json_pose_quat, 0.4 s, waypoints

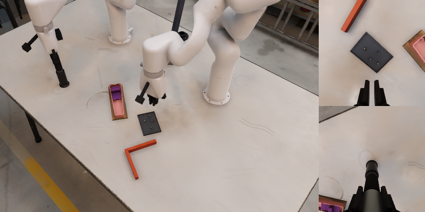R 495 -258 175, -1 0 -100, -34 -94 0, 31. L 355 205 124, 0 0 -100, 17 -98 0, 8. Camera 933 750 1001, -49 -43 -76, -67 74 1
{"right": {"position": [0.495, -0.258, 0.175], "rotation": [0.001, 0.985, -0.173, -0.002], "gripper": 0.031}, "left": {"position": [0.355, 0.205, 0.124], "rotation": [0.001, 0.996, 0.087, 0.001], "gripper": 0.008}}

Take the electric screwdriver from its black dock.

{"right": {"position": [0.495, -0.258, 0.225], "rotation": [-0.002, 0.986, -0.169, 0.000], "gripper": 0.000}, "left": {"position": [0.362, 0.211, 0.109], "rotation": [-0.021, 0.994, -0.106, -0.012], "gripper": 0.009}}
